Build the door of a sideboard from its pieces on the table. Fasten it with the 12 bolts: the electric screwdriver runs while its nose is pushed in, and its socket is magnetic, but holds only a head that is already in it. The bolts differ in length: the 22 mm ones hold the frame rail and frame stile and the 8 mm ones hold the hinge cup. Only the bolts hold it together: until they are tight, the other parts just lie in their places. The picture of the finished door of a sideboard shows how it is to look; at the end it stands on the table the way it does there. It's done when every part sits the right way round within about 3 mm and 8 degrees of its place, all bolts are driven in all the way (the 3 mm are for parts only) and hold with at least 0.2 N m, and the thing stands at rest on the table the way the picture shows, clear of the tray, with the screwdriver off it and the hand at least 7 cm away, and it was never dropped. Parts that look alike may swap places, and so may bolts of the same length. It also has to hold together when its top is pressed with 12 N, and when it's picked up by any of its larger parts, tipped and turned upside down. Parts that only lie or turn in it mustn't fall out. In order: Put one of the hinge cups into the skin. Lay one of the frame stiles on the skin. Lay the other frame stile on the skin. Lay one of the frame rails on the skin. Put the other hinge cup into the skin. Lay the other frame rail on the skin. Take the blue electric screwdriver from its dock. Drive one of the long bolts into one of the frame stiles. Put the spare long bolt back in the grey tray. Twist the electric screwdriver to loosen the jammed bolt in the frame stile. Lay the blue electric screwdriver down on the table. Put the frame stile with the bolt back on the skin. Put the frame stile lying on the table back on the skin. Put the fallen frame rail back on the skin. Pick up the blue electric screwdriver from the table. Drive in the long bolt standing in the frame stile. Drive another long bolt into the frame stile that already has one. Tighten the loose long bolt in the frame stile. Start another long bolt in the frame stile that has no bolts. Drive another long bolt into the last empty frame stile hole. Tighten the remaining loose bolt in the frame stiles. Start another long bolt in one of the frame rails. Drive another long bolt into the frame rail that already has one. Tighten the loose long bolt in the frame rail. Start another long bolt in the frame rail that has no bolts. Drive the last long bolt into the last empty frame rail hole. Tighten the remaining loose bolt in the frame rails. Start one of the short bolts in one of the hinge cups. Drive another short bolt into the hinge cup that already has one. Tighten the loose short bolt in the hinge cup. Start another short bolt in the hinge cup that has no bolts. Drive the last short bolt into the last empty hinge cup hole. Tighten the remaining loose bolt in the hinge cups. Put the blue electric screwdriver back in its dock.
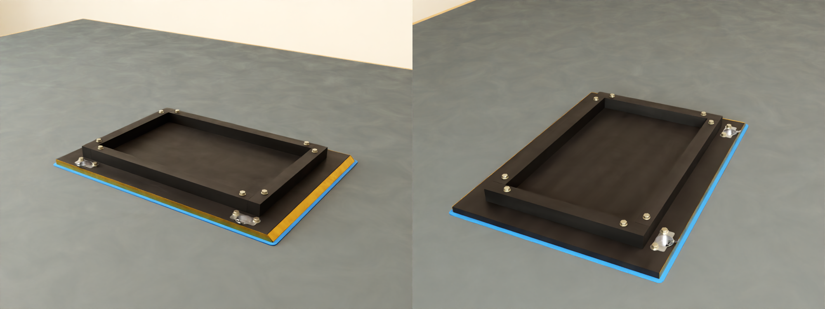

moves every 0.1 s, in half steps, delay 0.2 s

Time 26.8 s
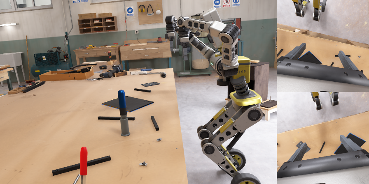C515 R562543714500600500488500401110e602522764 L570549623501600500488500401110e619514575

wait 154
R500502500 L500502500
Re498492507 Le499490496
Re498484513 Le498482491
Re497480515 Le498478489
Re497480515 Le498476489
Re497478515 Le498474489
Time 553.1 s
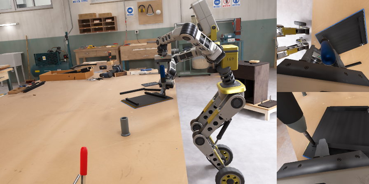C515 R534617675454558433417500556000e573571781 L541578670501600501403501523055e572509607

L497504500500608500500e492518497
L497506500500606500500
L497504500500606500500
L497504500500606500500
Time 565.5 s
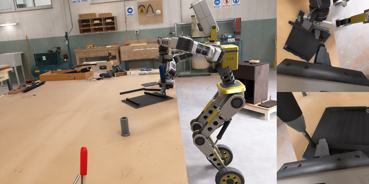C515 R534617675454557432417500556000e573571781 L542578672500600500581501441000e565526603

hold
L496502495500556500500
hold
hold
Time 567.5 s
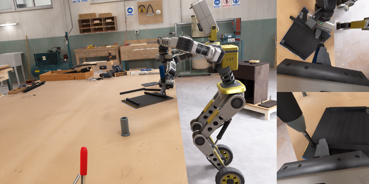C515 R534617675454557432417500556000e573572781 L543578672500600501588500453000e565526603

hold
hold
hold
hold
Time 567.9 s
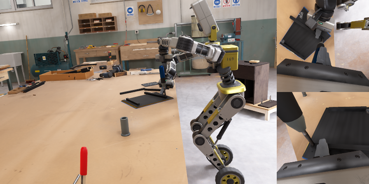C515 R534617675454557432417500556000e573572781 L542578672500600500588500453000e565526603

hold
hold
hold
hold
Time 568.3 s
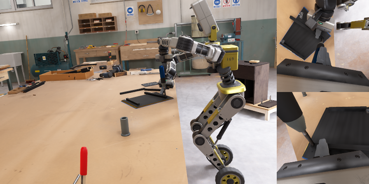C515 R534617675454557432417500556000e573572781 L543578672500600500588500453000e565526603

hold
hold
hold
hold
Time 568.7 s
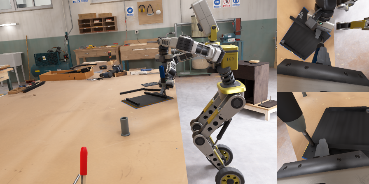C515 R534617675454557432417500556000e573572781 L543578672500600501588500453000e565526603

hold
hold
hold
hold
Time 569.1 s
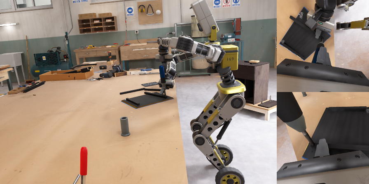C515 R534617675454557432417500556000e573572781 L543578672500600501588500453000e565526603

hold
hold
hold
hold
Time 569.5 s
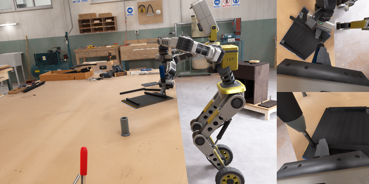C515 R534617675454557432417500556000e573572781 L542578672500600501588500453000e565526603

hold
hold
hold
hold
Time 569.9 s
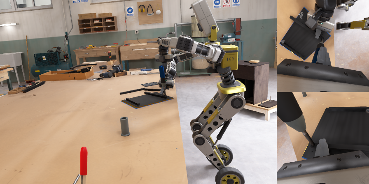C515 R534617675454557432417500556000e573572781 L542578672500600501588500453000e565526603

hold
hold
hold
hold
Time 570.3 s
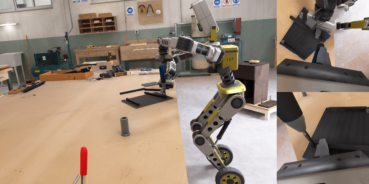C515 R534617675454557432417500556000e573572781 L543578672500600501588500453000e565526603

L495504497
R501542507 L497502500
R499540508 L500498506
R496536511 L503494513
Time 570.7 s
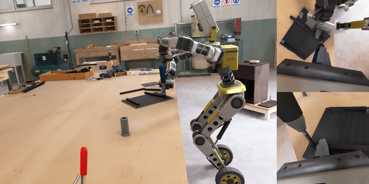C515 R534617675454557432417500556000e573572781 L543578672500600501588500453000e565526603

R492534515 L507492518500498500500
R486532517 L513492518500494500500
R483532517 L515494511502486499500
R485536516 L517496501503476500500
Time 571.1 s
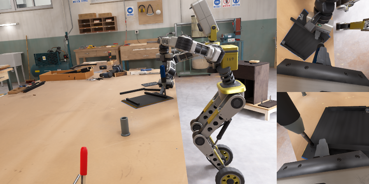C515 R533617676454558433417500556000e573570782 L544576674500600500589500454000e564524605

R488540513 L519500491504468499500
R492544509 L519502486506464498500
R499542508 L521502484506460498500e520496475
R502540509 L522500486506458498500
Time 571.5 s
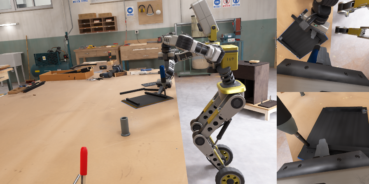C515 R530618678454558433417500556000e573569782 L548575675499600502595501468000e565523604

R504538510509502495500 L521500484506460498500
L517502483509464498500
L511502480516468500520
L502502475521472503500
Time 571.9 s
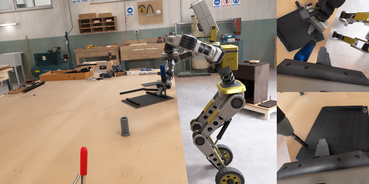C515 R529619677454558433417500556000e573570782 L553575672500600506600501498000e570523599

R508532509 L492504470528478505500
L484506466535482507500
L479506463536486508500
L478504466535490507500
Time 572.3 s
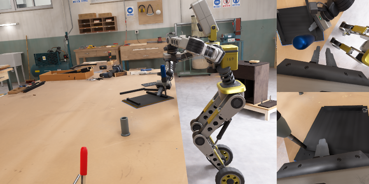C515 R529620678454558433418500557000e573571782 L554575667495598521598501519020e579529587

L479508473534498502500
L477518480533510501500
L475528487528518499500
L475536493526526499500
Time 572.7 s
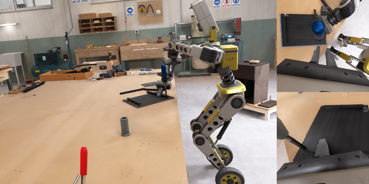C515 R529621678454560434418500557000e572570782 L550576660489589545597499526020e594541576

L475538495527530501500
L474536494527530501500
L474536494527530501500
L475538495527530503500
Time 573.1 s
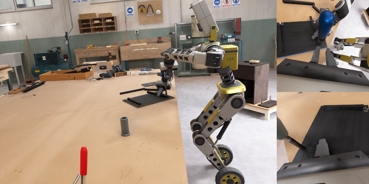C515 R529621678454560434418500557000e573570782 L545582658497579562599495511020e598546574

L478540496527528503500e469504513
L483538499524526503500
L485538505518522503500
L489542509511520501500
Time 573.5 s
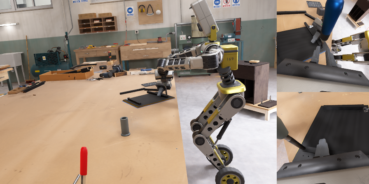C515 R529621678454560434418500557000e573570782 L540590657511565575599496488020e592547576

L492542512507520499500
L496542517504518499500
L497542518504518499500
L499542517504518499500
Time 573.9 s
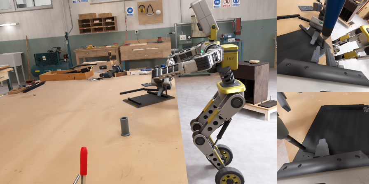C515 R529621678454560434418500557000e573570782 L537599658525555580595499470020e584550580

L501532513502514499500
L500516506
L498506501
hold
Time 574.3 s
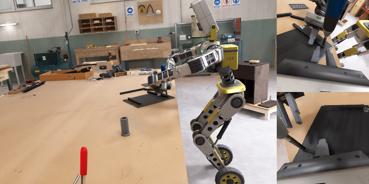C515 R529621678454560434418500557000e573570782 L537607662535552578591499459020e577554586

hold
hold
R503528503
R503532503
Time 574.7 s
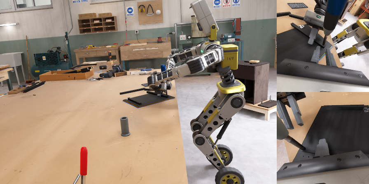C515 R529621678454560434418500557000e573570782 L537608662536552577591499458020e576554586

R503536503
R504538505
R502538506
R502540506
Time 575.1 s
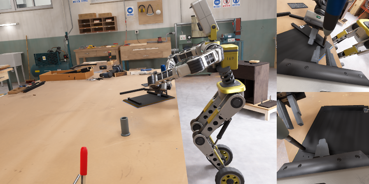C515 R529621678454559434418499557000e573571782 L537607662536553577591500458020e576554586

hold
hold
hold
R502542506
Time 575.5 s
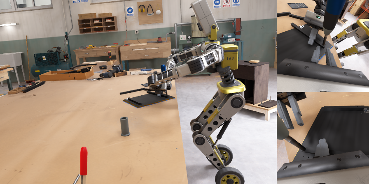C515 R529621678454558433417499556000e573571782 L537607662536553577591500458020e576554586

hold
R504542507
hold
hold
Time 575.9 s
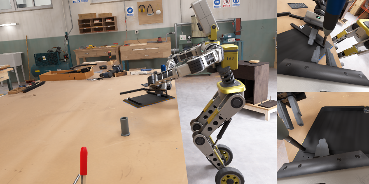C515 R529621678454558433417499556000e573572782 L537607662536553577591500458020e576554586

hold
hold
hold
hold
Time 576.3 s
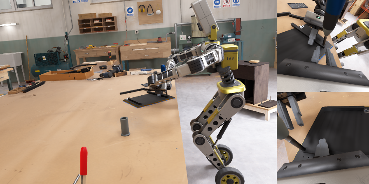C515 R529621678454558433417499556000e573572782 L537607662536553577591500458020e576554586

hold
hold
hold
hold
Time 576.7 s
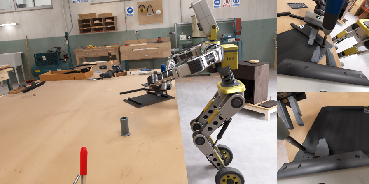C515 R529621678454558433417499556000e573572782 L537607662536553577591500458020e576554586

hold
hold
hold
hold
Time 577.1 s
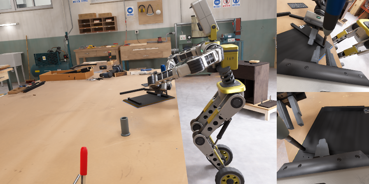C515 R529621678454558433417499556000e573572782 L537607662536553577591500458020e576554586

hold
hold
hold
hold
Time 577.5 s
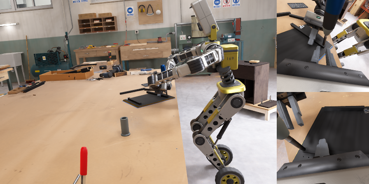C515 R529621678454558433417499556000e573572782 L537607662536553577591500458020e576554586

hold
hold
hold
hold
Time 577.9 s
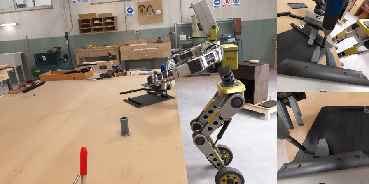C515 R529621678454558433417499556000e573572782 L537607662536553577591500458020e576554586

hold
hold
hold
hold
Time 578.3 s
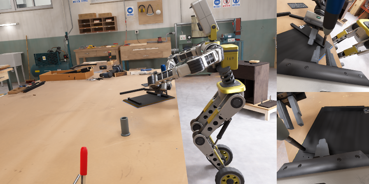C515 R529621678454558433417499556000e573572782 L537607662536553577591500458020e576554586

hold
hold
hold
hold
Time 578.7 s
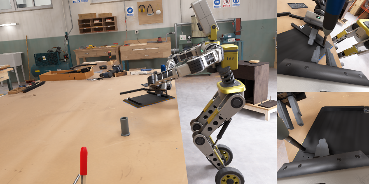C515 R529621678454558433417499556000e573572782 L537607662536553577591500458020e576554586

hold
hold
hold
hold
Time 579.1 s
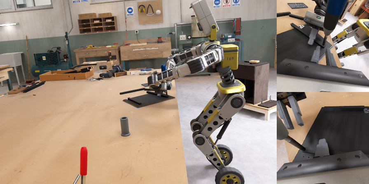C515 R529621678454558433417499556000e573572782 L537607662536553577591500458020e576554586

hold
R504544507
hold
hold
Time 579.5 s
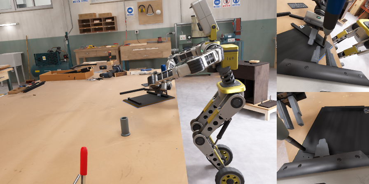C515 R529621678454558433417499556000e573572782 L537607662536553577591500458020e576554586

hold
hold
hold
hold
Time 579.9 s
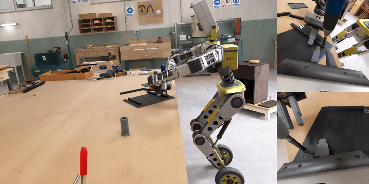C515 R529621678454558433417499556000e574572782 L537607662536553577591500458020e576554586

hold
hold
hold
hold
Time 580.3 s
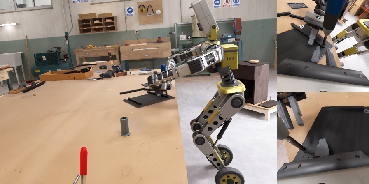C515 R529621678454558433417499556000e574572782 L537607662536553577591500458020e576554586

hold
hold
hold
hold
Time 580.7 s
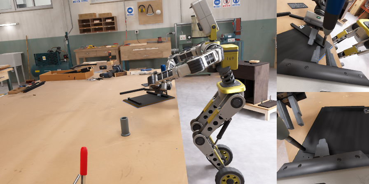C515 R529621678454558433417499556000e574572782 L537607662536553577591500458020e576554586

hold
hold
hold
hold
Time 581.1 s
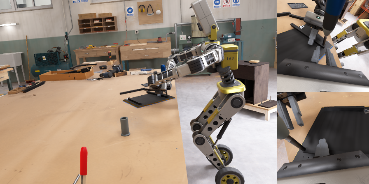C515 R529621678454558433417499556000e574572782 L537607662536553577591500458020e576554586

hold
hold
hold
hold
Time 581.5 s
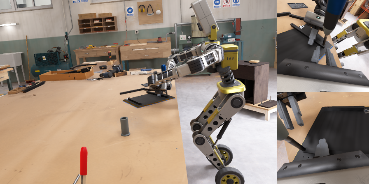C515 R529621678454558433417499556000e574572782 L537607662536553577591500458020e576554586

hold
hold
hold
hold
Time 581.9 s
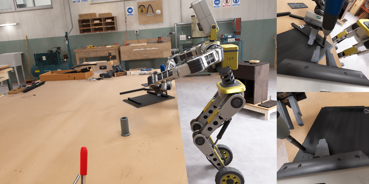C515 R529621678454557433417499556000e574572782 L537607662536553577591500458020e576554586

hold
hold
hold
hold
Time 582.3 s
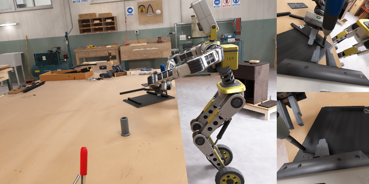C515 R529621678454558433417499556000e574572782 L537607662536553577591500458020e576554586

hold
hold
hold
hold
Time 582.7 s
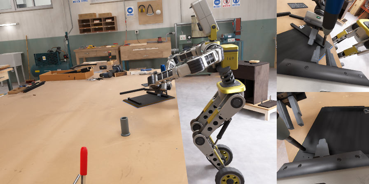C515 R529621678454558433417499556000e574572782 L537607662536553577591500458020e576554586

hold
hold
hold
hold
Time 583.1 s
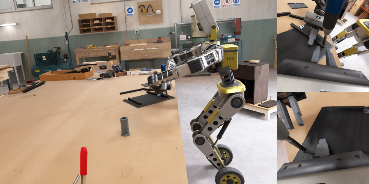C515 R529621678454558433417499556000e574572782 L537607662536553577591500458020e576554586

hold
hold
hold
L498502501502502499504
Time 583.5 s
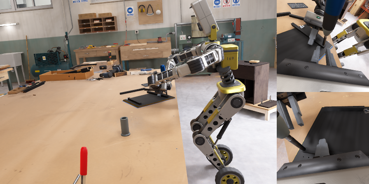C515 R529621678454558433417499556000e574572782 L537607662536553577591500458020e576554586

L498504504502504499500
L501510510500508500500
L502516514500514500500
L504518517502518499500
